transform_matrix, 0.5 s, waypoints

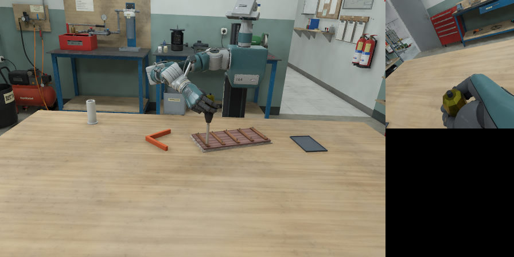R 628 -194 176, -2 84 -54, 100 0 -3, 0, tips 14 39 121, 23 49 123, 5 50 123, -10 44 55, -22 42 51. Base. Camera 1684 -306 527, -92 2 -38, 1 100 4
matrix: 0.028 0.999 -0.015 0.628 0.542 -0.003 0.840 -0.194 0.840 -0.032 -0.542 0.176; gripper: 0.000; thumb: 0.014 0.039 0.121; index: 0.023 0.049 0.123; middle: 0.005 0.050 0.123; ring: -0.010 0.044 0.055; little: -0.022 0.042 0.051
base: 0.000 0.000 0.000

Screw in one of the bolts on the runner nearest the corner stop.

matrix: 0.031 0.999 -0.018 0.628 0.542 -0.002 0.841 -0.193 0.840 -0.036 -0.541 0.172; thumb: 0.015 0.070 0.105; index: 0.019 0.032 0.114; middle: 0.005 0.040 0.118; ring: -0.010 0.042 0.057; little: -0.021 0.041 0.051
